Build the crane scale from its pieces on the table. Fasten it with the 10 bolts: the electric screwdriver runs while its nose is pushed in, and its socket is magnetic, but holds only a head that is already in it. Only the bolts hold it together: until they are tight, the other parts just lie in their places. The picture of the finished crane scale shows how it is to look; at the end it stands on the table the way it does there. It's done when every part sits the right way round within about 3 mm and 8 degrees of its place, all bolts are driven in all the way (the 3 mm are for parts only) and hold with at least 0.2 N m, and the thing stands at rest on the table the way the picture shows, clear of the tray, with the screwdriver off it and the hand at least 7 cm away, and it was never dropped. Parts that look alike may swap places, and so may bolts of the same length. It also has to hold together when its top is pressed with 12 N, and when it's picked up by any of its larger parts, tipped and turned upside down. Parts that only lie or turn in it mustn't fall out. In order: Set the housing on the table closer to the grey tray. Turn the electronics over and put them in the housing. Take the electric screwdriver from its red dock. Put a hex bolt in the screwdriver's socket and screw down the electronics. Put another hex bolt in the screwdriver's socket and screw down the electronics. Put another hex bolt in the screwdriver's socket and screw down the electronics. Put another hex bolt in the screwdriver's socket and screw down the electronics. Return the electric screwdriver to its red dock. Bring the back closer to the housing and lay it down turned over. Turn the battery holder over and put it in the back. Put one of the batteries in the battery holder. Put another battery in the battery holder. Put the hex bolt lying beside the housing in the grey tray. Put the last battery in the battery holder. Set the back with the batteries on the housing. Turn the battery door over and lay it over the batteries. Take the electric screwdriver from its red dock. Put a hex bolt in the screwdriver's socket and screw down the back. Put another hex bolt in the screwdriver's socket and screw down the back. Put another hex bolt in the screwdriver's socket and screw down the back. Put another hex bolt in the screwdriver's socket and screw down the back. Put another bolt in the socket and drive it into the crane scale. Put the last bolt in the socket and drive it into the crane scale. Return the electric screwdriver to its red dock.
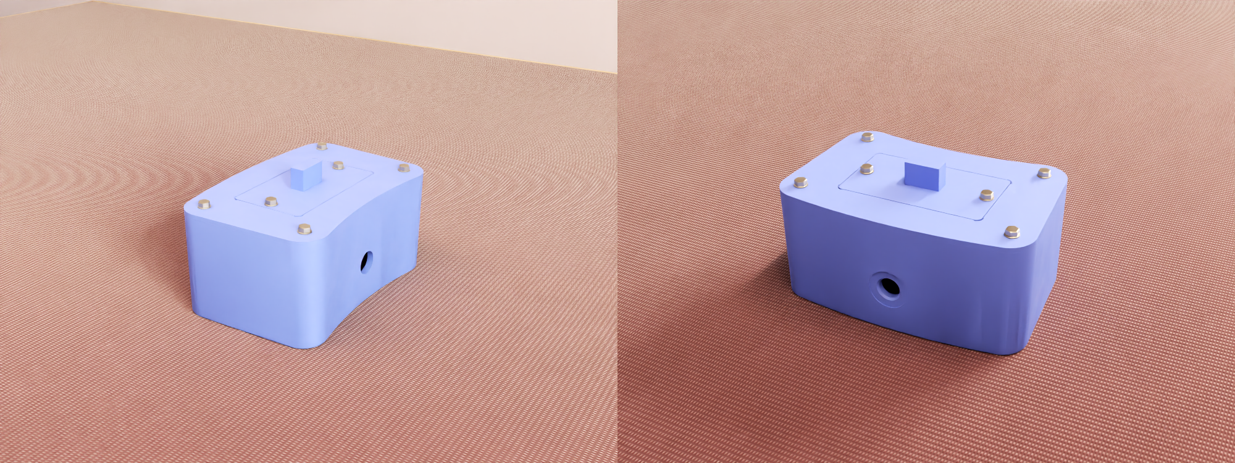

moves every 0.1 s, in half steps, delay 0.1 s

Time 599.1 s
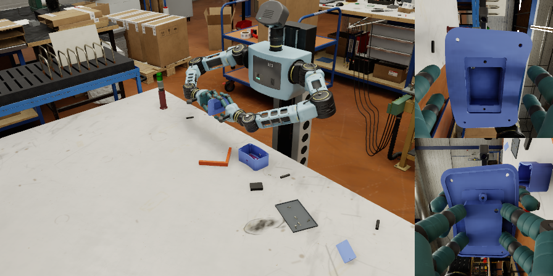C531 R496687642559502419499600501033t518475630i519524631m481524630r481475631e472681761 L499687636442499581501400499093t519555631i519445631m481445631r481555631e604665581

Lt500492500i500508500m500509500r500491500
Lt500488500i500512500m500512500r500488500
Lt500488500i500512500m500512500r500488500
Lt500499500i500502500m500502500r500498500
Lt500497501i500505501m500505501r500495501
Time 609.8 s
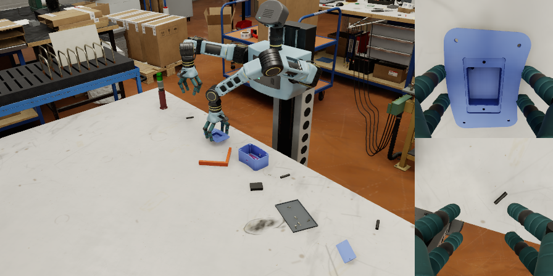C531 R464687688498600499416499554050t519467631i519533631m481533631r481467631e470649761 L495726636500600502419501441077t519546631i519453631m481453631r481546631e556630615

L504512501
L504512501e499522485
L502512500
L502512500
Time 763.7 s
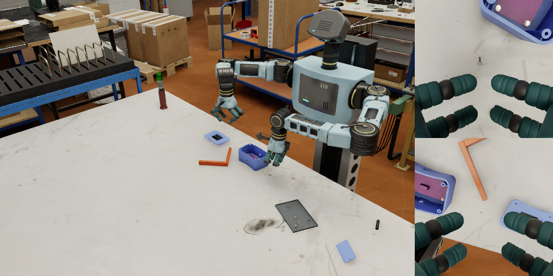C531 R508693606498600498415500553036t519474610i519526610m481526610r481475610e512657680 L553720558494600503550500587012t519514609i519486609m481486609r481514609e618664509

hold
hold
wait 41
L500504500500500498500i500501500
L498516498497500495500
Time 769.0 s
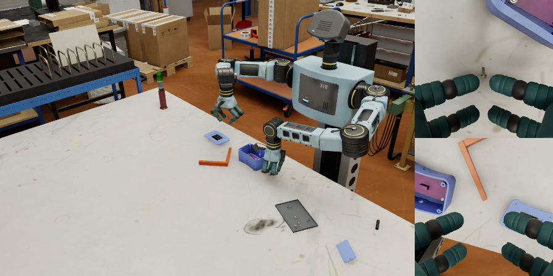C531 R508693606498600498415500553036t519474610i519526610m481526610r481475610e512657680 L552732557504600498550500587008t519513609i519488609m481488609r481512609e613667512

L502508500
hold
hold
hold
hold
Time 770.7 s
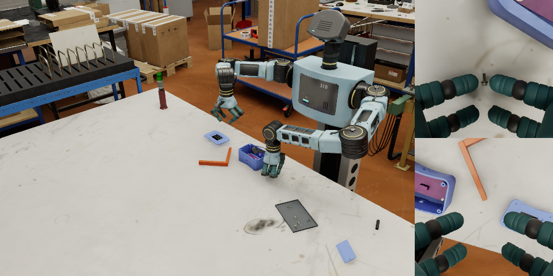C531 R508693606498600498415500553036t519474610i519526610m481526610r481475610e512657680 L552735557504600498550500587009t519513609i519487609m481488609r481512609e612669513

L502512498
hold
hold
hold
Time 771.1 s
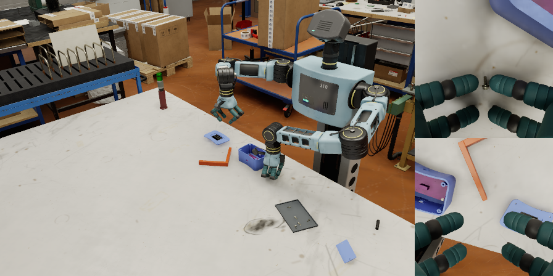C531 R508693607498600498415500553036t519474610i519526610m481526610r481475610e512657680 L552736556503600498550500587009t519512609i519487609m481488609r481512609e612670513

hold
hold
hold
Lt500500501
hold
Li500500501
hold
hold
hold
hold
hold
hold
Lt500501501
hold
hold
hold
hold
hold
hold
Li500499501
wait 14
Lt499501502i500498501
hold
hold
Li500499500
Lt501502502i500501500
hold
hold
Lt501502502
hold
Lt501502502
Lt501501502i500502500m500501500r500499500
Lt501495501i500505500m500505500r500495501
L502504498t501495500i500505500r500495500
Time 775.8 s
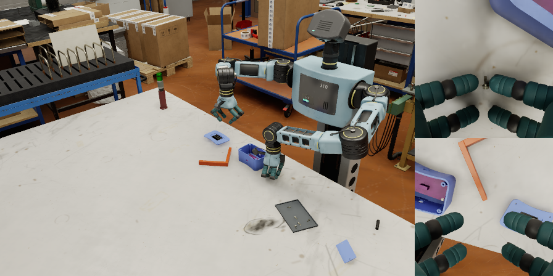C531 R508693606498600498415500553036t519474610i519526610m481526610r481475610e512657680 L552736556503600498550500587009t518512609i519487609m481488609r481512609e612670513

Lt500495500i500505500m500505500r500495500
Lt500495500i500505500m500505500r500495500
Lt500499499i500502498m500502498r500498498
Lt500498499i500503498m500504497r500496497
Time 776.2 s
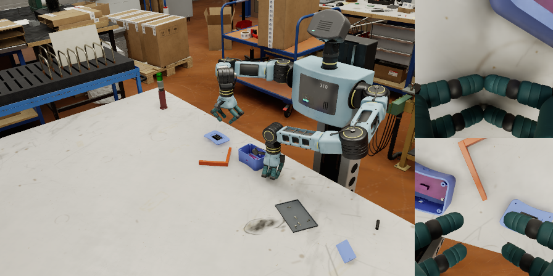C531 R508693607498600498415500553036t519474610i519526610m481526610r481475610e512657680 L552736556503600498550500587000t519506609i519493609m481493610r481507609e612670513

Li500503498
Lr500496498
hold
Lt500498500m500504498r500496498
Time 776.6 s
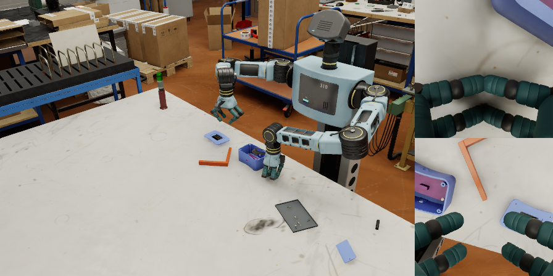C531 R508693607498600498415500553036t519474610i519526610m481526610r481475610e512657680 L552736556503600498550500587000t519505608i519495608m481494609r481506609e612670513

hold
hold
hold
Lm500504497
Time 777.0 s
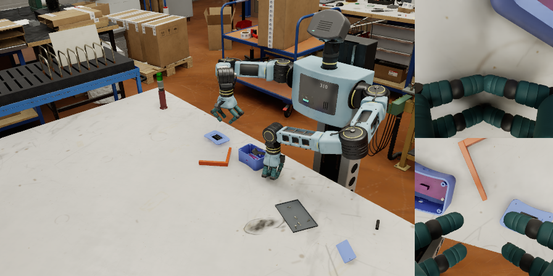C531 R508693607498600498415500553036t519474610i519526610m481526610r481475610e512657680 L552736556503600498550500587000t519505608i519495608m481494609r481506609e612670513

hold
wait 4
L502494498t500498499
L502480498
L502470500r500496497
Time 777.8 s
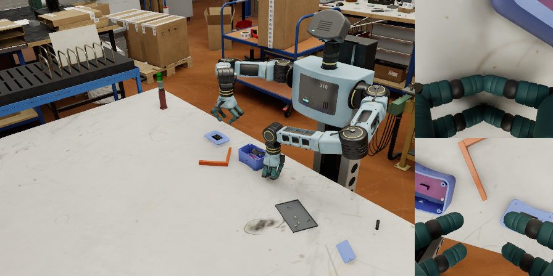C531 R508693606498600498415500553036t519474610i519526610m481526610r481475610e512657680 L552736556503600498550500587000t519505608i519495608m481494609r481506609e612670513

L504464501t500498498i500504498m500505497r500495497
L504470501t500497498i500505497m500506496r500494496
hold
Lt500496497i500506496m500507495r500493495
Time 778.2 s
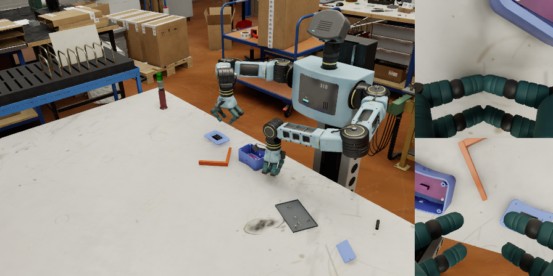C531 R508693606498600498415500553036t519474610i519526610m481526610r481475610e512657680 L552731556503600498550500587000t519505608i519495609m481494609r481505609e613668512

hold
Li500507495m500508494r500492494
Lt500495496m500509494
Li500508494m500509493r500491493
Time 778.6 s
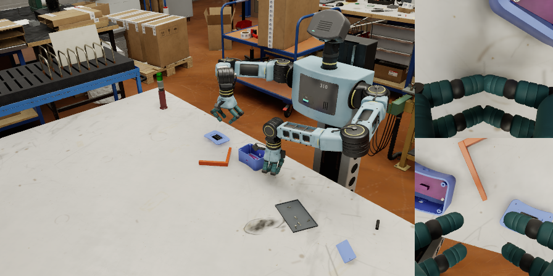C531 R508693606498600498415500553036t519474610i519526610m481526610r481475610e512657680 L552731556504600498550500587000t519505608i519495609m481494609r481505609e613667512

hold
Lm500509493
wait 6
Lt500494495
hold
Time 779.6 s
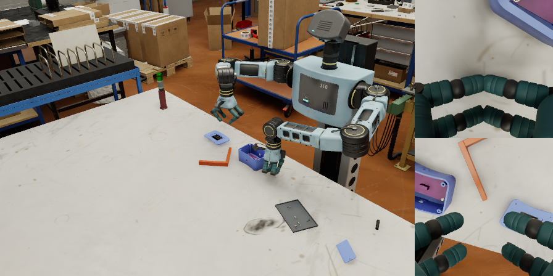C531 R508693606498600498415500553036t519474610i519526610m481526610r481475610e512657680 L552731556504600498550500587000t519505608i519495609m481495609r481505609e613667512

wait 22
Li499508495
Li499508495
Li499508495
Li499508494
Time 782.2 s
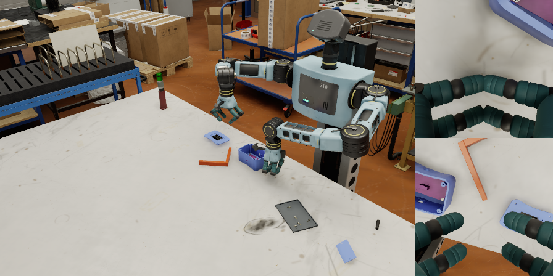C531 R508693606498600498415500553036t519474610i519526610m481526610r481475610e512657680 L552731556504600498550500587000t519505608i519495609m481495609r481505609e613667512

Li499508494
Li499508494
Li499508495
Li499508495
Li499508495
L504496491i499508495
L507488473i499508494
L509480455i499508494
L508474438i499508495
L510474429500498500500i499508495
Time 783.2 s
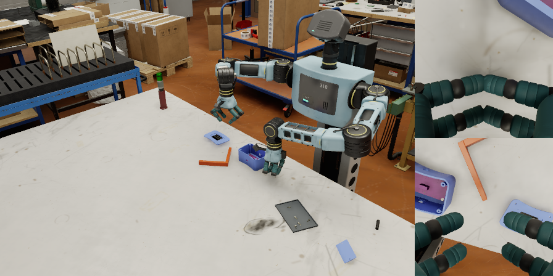C531 R508693607498600498415500553036t519474610i519526610m481526610r481475610e512657680 L552729553503600498550500587000t519505609i519495609m481495609r481505609e615666511

L513478423500494500500i499508495
L516482419500486500500i499508494
L516488416500476500500i499508494
L517494414498468500500i499508494
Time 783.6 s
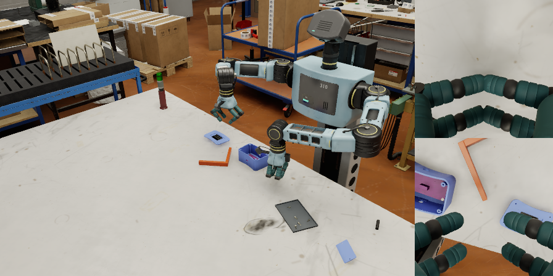C531 R508693606498600498415500553036t519474610i519526610m481526610r481475610e512657680 L554726541503600498547500588000t519505609i519495609m481495609r481505609e621664507

L517498414498464500500i499508494
L517502414498462500500i499508494
L515504413500460500500i499508494
L515504413500460500500i499508494
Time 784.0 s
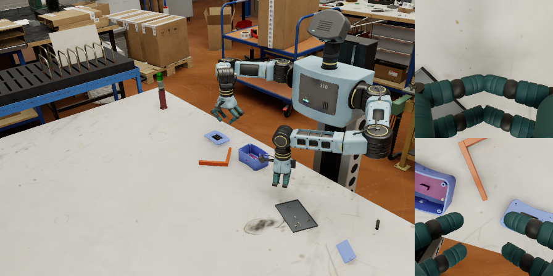C531 R508693606498600498415500553036t519474610i519526610m481526610r481475610e512657680 L556725527504600499530500595000t519505609i519495609m481495609r481505609e628664504

L513504413500460500500i499508494
L513502413498462500500i499508494
L513504411498462500500i499508494
L512504415498464500500i499508494
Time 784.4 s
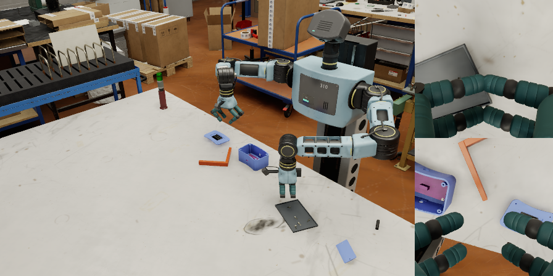C531 R508693606498600498415500553036t519474610i519526610m481526610r481475610e512657680 L558726513504600500508500600000t519505609i519495609m481495609r481505609e632664503

L514504419498466500500i499508494
L510502437498472500500i499508494
L508500461i499508494
Li499508494
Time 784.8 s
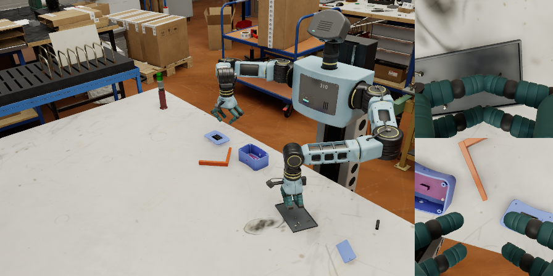C531 R508693606498600498415499553036t519474610i519526610m481526610r481475610e512657680 L560727500505600501489500599000t519505609i519495609m481495609r481505609e634664502

Li499508494
Li499508494
Li499508494
Li499507494
Li499507494
Li499508495
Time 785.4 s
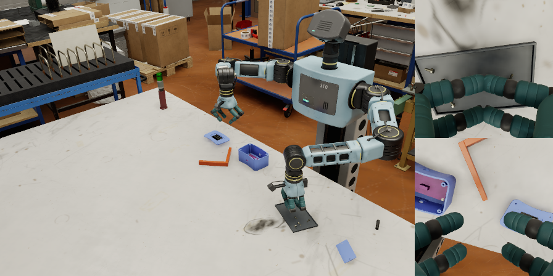C531 R508693606498600498415499553036t519474610i519526610m481526610r481475610e512657680 L560727497505600500486501599000t519505609i519495609m481495609r481505609e635664502

Li499508495
Li499508495
Li499507494
Li499507494
Li499508494
Li499508495
Li499508495
Li499508495
Li499507495
Li499507495
Li499507495
Li499507495
Li498507495
Li498507495
Li498507495
Li498507495
Li498507495
Li498507495
Li498507495
Li498507495
Li498507495
Li498507495
Li498507495
Lt500494494i498507495
Li498507495
Li498507495
Li498507495
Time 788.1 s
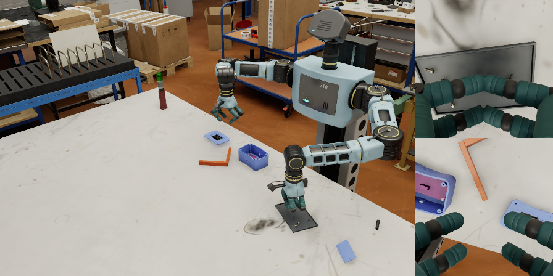C531 R508693606498600498415499553036t519474610i519526610m481526610r481475610e512657680 L560727497505600500486501599000t519505608i519495609m481495609r481505609e635664502

Li498507495
Li498507495
Li498507495
Li498507495
Li498507495
Li498507495
Li498507495
Li498507495
Li498507495
Li498507495
Li498507495
Li498507495
L502500502i498507495
L502508500i498507495
L502518500i498507495
L504528499i498507495
L504532501i498507495
L504530501i498507495
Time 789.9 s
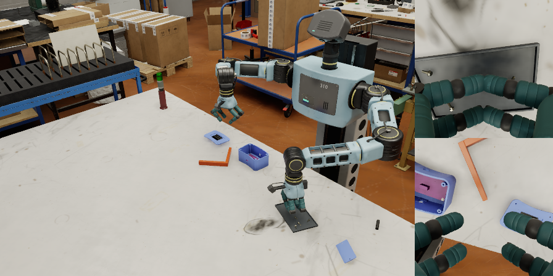C531 R508693606498600498415499553036t519474610i519526610m481526610r481475610e512657680 L560729497505600500486501599000t519505608i519495609m481495609r481505609e635665502

L504526501i498507495
L504520501i498507495
L502514500i498507495
Li498507495
